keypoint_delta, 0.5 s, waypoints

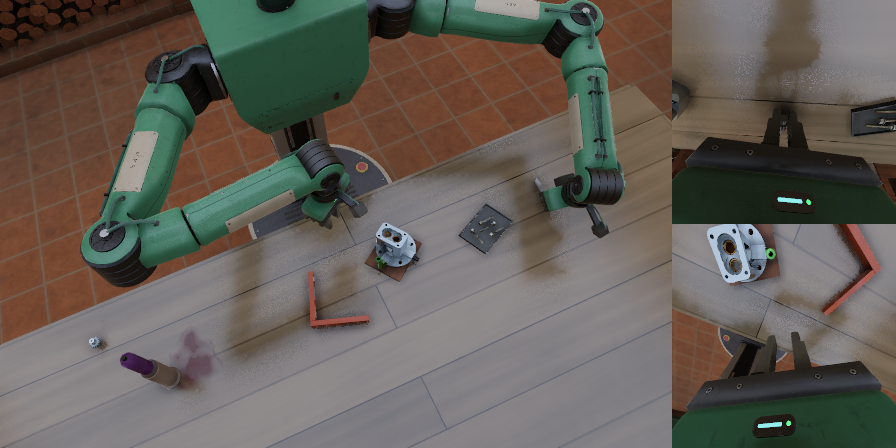R -96 917 490, 0 100 0, -53 0 -85, 22. L 423 1036 574, -9 92 37, -97 0 -24, 11. Camera 1062, -8 88 46, 100 9 0

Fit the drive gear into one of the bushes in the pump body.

R500500500 L484411508481502471460510460
